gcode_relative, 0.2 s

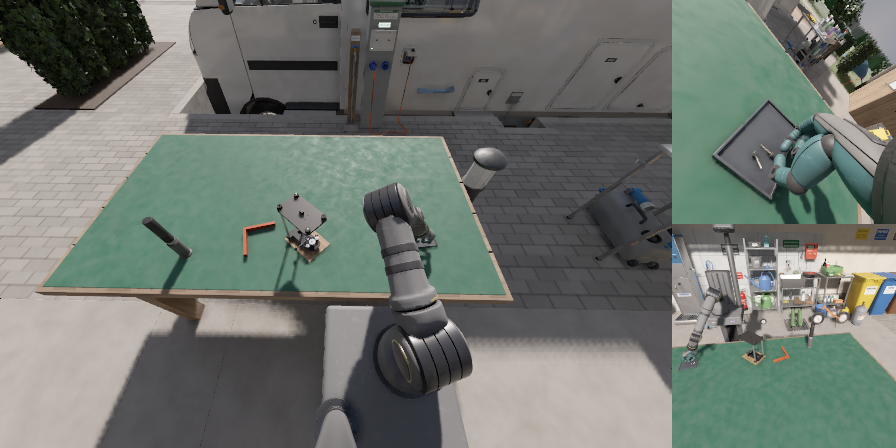R 477 -170 15, 0 7 -100, 9 -99 -7, 1, tips 15 30 90, 15 49 92, 5 37 62. Base. Head 1 55. Camera 12 160 799, 57 1 -82, 2 -100 0

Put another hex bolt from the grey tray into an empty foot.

G91 G1 X5.0 Y1.2 Z-4.3 A0.0 B0.0 C0.0 S0.8
